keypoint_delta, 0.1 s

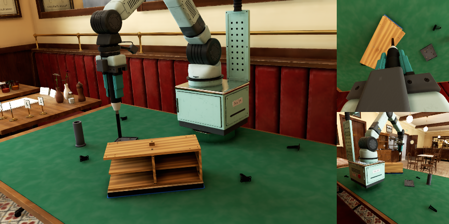R -193 251 1057, -1 100 -1, -75 0 66, 33. Camera 573, -2 30 95, 100 8 0

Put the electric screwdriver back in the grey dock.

R457502531472500521524500481
